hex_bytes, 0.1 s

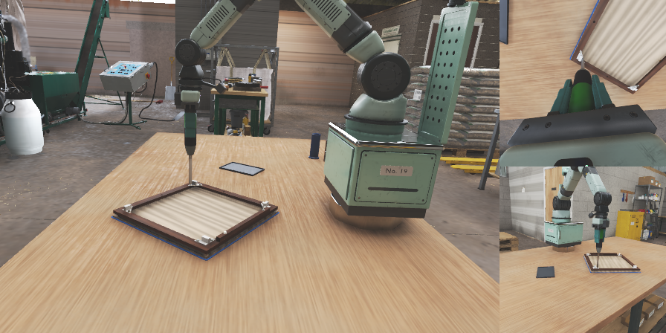R -164 207 1005, 0 100 0, 11 0 -99, 35. Camera 396, 2 29 96, 100 -5 0

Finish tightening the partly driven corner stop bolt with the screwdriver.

8087FC812800800800BB9
